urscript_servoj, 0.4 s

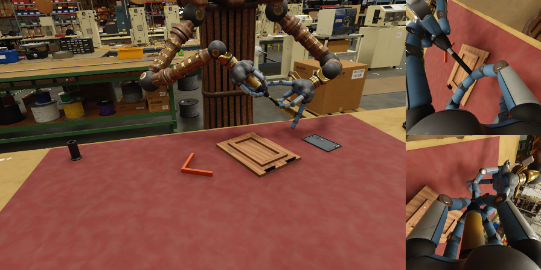R joints 66 48 -94 135 66 -70 32, 513 -1 241, 17 71 -68, 81 29 51, 24, tips 0 -22 178, 24 -3 178, 3 21 178, -20 3 178. L joints 77 49 -100 115 96 -66 23, 533 84 157, -3 -84 -55, -99 10 -9, 0, tips 0 8 162, 131 0 168, 0 -8 162, -131 0 169. Torso joints 360. Base. Camera 1594 -455 589, -89 13 -44, 17 98 -5
servoj([1.1440, 0.8322, -1.6332, 2.3559, 1.1530, -1.2285, 0.5669]) # right
rq_move(223) # right
set_thumb([0.000, -0.022, 0.178]) # right
set_index([0.024, -0.003, 0.178]) # right
set_middle([0.003, 0.021, 0.178]) # right
set_ring([-0.020, 0.003, 0.178]) # right
servoj([1.3361, 0.8554, -1.7529, 2.0047, 1.6746, -1.1437, 0.4015]) # left
rq_move(255) # left
set_thumb([0.000, 0.008, 0.162]) # left
set_index([0.131, 0.000, 0.168]) # left
set_middle([0.000, -0.008, 0.162]) # left
set_ring([-0.131, 0.000, 0.169]) # left
set_torso([0.360])
set_base([0.000, 0.000, 0.0000])

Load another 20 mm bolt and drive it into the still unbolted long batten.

servoj([1.1430, 0.8310, -1.6336, 2.3531, 1.1513, -1.2255, 0.5657]) # right
rq_move(242) # right
set_thumb([0.000, 0.004, 0.162]) # right
set_index([-0.014, -0.001, 0.152]) # right
set_middle([0.003, -0.016, 0.150]) # right
set_ring([0.017, 0.000, 0.152]) # right
servoj([1.4065, 0.8380, -1.8036, 2.0580, 1.6055, -1.0693, 0.4259]) # left
set_thumb([0.000, 0.006, 0.160]) # left
set_middle([0.000, -0.007, 0.161]) # left
set_ring([-0.131, 0.000, 0.170]) # left
set_base([0.000, 0.000, -0.0009])
